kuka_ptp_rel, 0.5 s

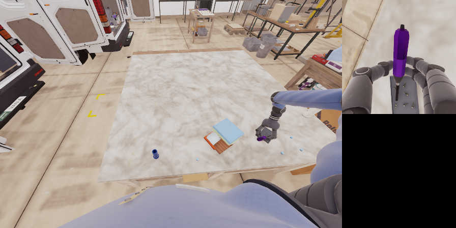R joints 81 61 -131 59 -71 27 63, 518 -813 67, -44 13 -89, 84 42 -35, 23, tips 0 -23 176, 15 23 178, -15 23 177. Torso joints 896. Base. Head -4 51. Camera 132 -17 945, 62 -4 -78, -7 -100 -1

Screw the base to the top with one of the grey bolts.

PTP_REL {A1 -0.71, A2 -0.57, A3 0.05, A4 -1.30, A5 0.20, A6 0.41, A7 0.11}
GRIP(8.4)
